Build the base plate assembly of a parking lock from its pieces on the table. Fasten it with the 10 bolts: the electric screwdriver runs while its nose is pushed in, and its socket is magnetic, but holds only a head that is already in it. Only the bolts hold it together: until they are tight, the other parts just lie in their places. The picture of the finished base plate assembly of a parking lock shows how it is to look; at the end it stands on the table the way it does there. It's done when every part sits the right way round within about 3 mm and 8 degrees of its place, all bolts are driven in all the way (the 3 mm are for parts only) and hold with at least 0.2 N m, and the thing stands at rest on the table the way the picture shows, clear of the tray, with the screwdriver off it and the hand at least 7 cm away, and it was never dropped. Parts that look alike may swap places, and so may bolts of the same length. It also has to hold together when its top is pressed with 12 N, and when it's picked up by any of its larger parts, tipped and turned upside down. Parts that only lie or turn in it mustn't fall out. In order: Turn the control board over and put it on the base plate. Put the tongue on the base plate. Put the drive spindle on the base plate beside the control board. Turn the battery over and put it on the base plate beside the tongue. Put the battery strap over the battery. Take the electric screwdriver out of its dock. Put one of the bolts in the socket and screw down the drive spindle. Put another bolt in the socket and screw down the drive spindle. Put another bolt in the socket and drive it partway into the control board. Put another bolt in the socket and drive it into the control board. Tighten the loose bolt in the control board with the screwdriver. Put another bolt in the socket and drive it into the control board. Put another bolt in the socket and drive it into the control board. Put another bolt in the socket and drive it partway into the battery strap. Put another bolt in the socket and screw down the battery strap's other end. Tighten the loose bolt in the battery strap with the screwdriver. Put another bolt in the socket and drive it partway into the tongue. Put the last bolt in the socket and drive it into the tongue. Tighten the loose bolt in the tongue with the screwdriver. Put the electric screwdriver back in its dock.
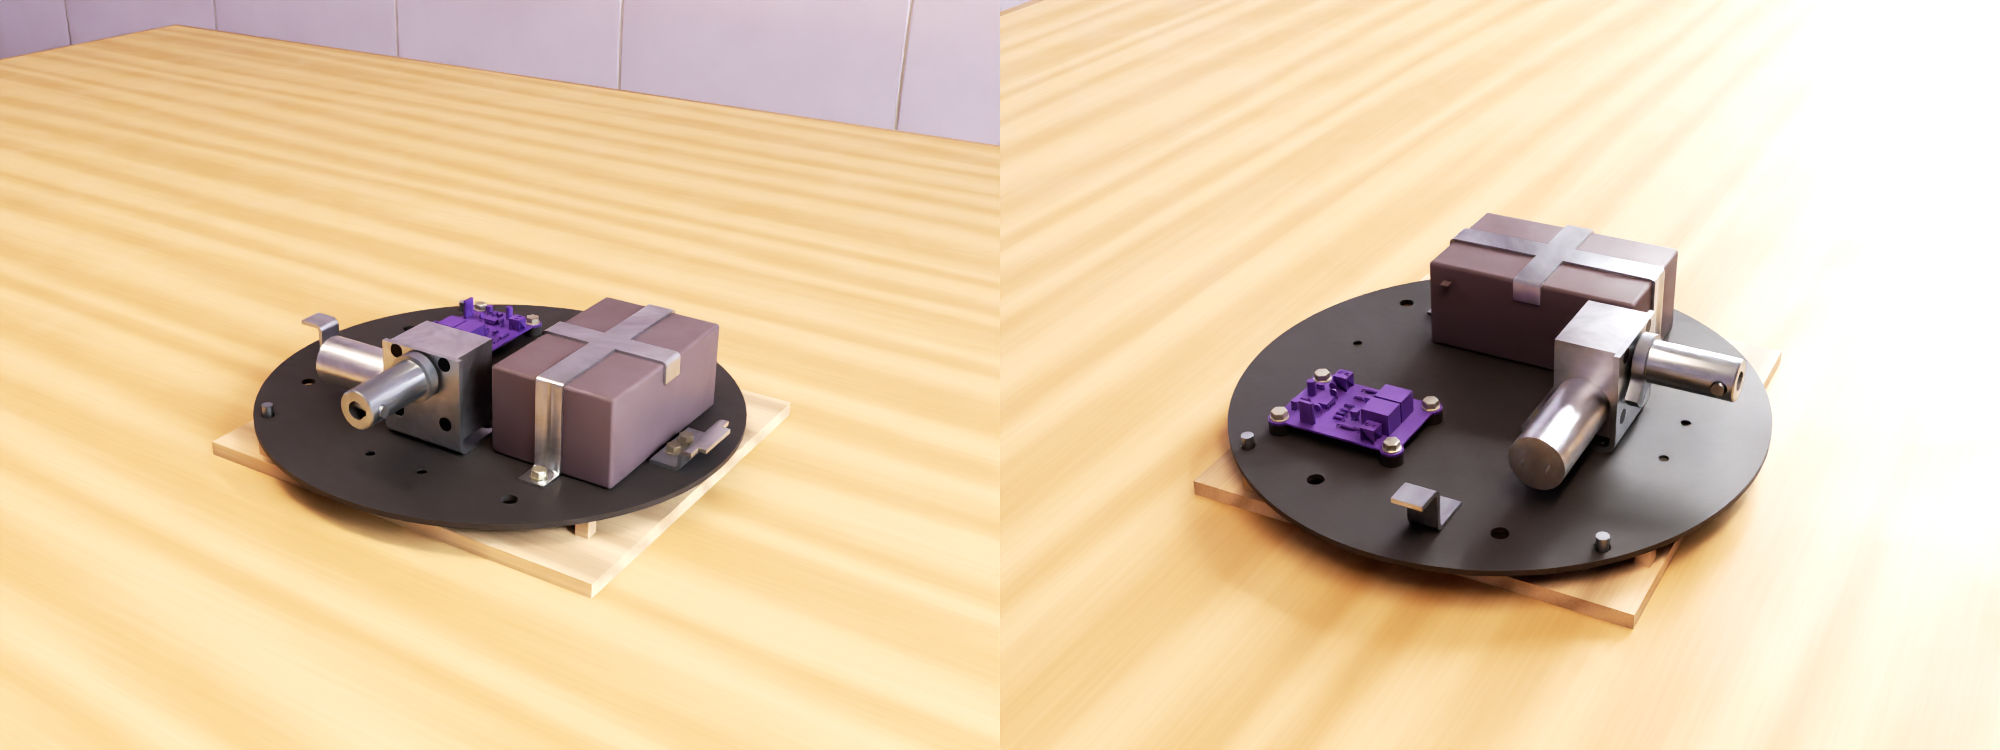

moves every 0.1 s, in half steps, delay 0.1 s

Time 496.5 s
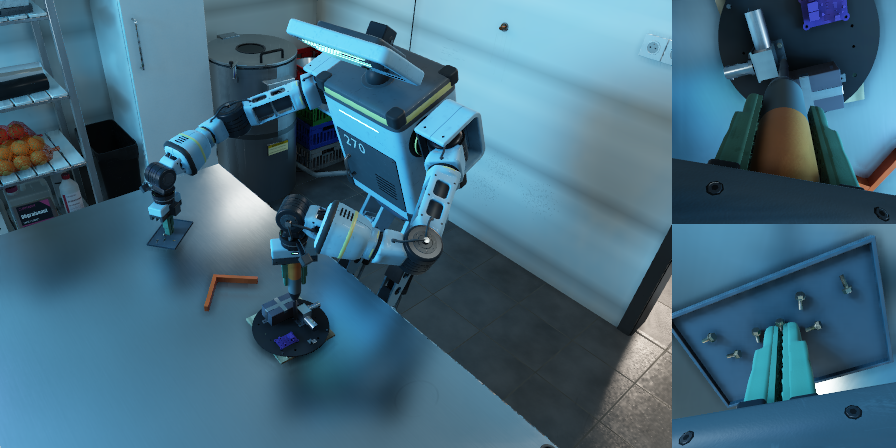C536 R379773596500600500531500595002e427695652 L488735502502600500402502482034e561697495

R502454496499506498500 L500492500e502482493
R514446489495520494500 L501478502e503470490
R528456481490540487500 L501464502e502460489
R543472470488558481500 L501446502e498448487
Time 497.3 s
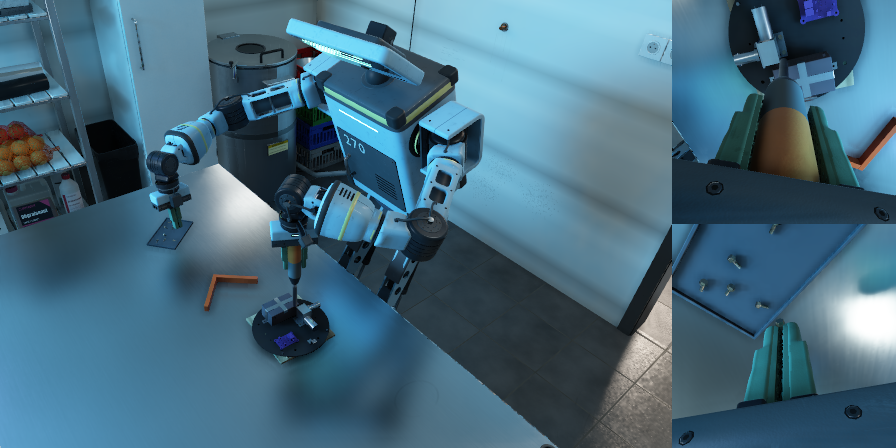C536 R391760587514598484578499563002e425693658 L487719503502600501402502482034e561679490

R560494457495578461500 L478446524500458500500e475444504
R559494458497574457500 L462468539500436500500
R556494458501572454500 L449484551498420501500e446482521
R557494457504572449500e508518504 L445496557497410500500
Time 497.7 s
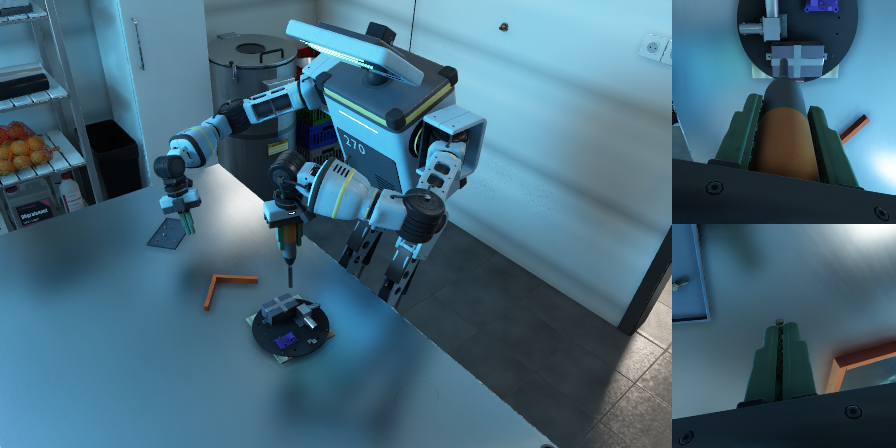C536 R404759577528590468596474511002e427698660 L483707508502600501411502454034e556668491

R557490457506570448500 L445496557500408500500
R557490457509566446500 L445498557500408500500
R557492457509562443500 L445500557500406500500
R556492458511560439500 L445498554498406501500e443492538
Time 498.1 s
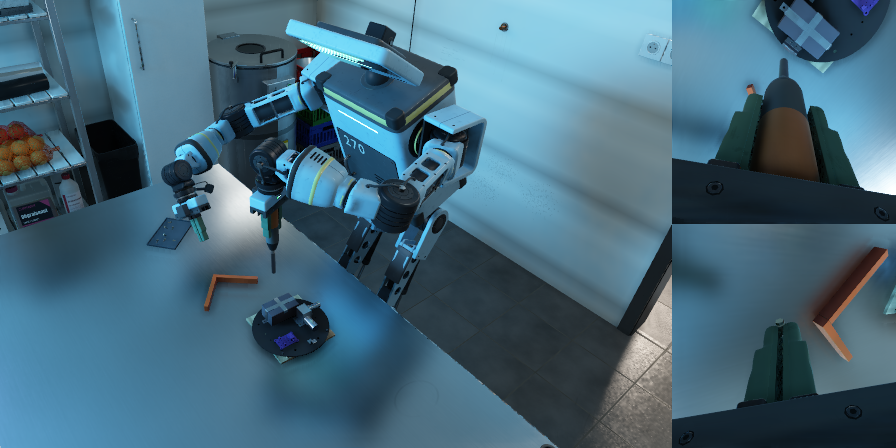C536 R414757569539580455577445468002e429702661 L472707519501600501452502412034e542667497

R555490461515558436500 L445496554498406501500
R555488461518552434500 L445496554498410501500
R557488459519550433500e512522493 L448500554500412500500
R557490459521546432500 L458500544500428500500
